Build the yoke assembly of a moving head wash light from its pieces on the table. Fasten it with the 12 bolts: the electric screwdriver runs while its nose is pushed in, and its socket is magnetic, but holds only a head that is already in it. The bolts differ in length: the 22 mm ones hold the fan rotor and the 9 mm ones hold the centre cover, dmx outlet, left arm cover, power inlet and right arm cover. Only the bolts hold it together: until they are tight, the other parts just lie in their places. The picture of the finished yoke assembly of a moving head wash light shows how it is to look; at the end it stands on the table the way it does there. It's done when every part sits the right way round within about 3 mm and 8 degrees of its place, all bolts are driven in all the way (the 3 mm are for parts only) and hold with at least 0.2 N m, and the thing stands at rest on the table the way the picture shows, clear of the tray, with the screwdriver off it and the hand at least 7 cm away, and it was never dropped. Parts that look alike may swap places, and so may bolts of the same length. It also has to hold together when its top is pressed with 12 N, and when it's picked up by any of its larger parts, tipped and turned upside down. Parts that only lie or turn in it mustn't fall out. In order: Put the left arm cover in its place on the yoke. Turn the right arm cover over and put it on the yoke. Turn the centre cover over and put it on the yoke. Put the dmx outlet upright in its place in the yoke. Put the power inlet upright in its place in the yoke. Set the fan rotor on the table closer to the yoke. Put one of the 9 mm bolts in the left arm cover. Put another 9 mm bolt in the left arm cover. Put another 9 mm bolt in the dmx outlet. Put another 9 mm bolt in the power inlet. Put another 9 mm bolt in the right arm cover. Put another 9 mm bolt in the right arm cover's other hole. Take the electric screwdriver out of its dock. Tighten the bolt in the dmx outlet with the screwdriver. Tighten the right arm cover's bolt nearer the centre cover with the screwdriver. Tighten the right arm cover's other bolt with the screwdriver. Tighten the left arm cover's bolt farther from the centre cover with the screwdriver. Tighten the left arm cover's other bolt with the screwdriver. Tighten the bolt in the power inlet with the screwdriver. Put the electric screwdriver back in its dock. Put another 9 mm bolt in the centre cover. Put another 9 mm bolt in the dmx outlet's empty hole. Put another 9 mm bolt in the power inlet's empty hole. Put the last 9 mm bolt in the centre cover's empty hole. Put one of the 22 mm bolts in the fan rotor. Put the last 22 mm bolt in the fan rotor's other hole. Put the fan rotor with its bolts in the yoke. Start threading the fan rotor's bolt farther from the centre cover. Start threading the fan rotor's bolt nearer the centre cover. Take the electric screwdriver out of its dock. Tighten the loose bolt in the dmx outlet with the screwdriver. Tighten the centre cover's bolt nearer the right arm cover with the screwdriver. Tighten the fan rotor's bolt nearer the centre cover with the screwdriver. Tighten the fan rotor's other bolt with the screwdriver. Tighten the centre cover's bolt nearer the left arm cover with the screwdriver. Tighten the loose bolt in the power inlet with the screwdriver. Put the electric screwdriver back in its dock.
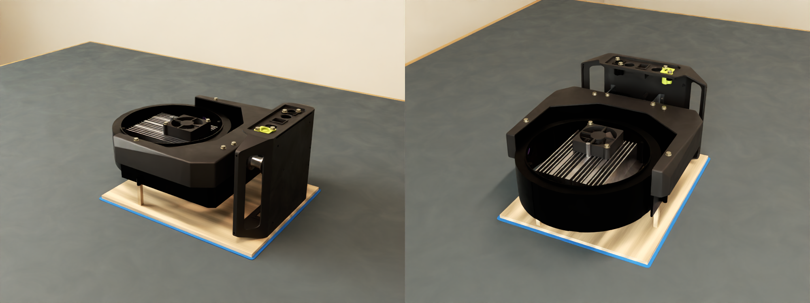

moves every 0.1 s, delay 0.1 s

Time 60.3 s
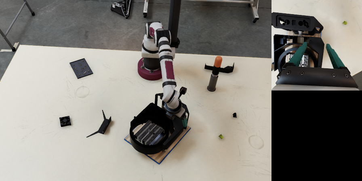C547 R549778464521594525576501435069

R527476527503493504500
R535483531504493503460
R541491533505493501460
R543497533505493500460
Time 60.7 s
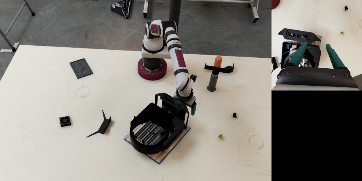C547 R559769474514595530581506442068

R544502532506494499460
R545506531506494498500
R545509531506495496500
R544511532506495496500
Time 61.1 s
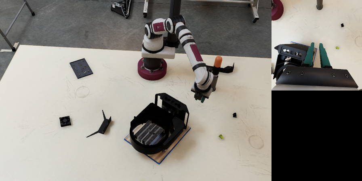C547 R577769487511592537586510450013

R543513532507496496500
R543515532507496495500
R542515533506496495500
R542514535506497495500
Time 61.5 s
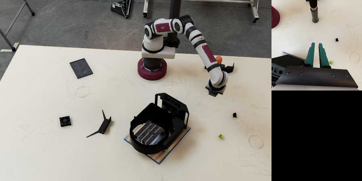C547 R595774500512588546590510457013

R540515536507497495500
R538515537507498495500
R537515538506498495500
R535514539506498495500
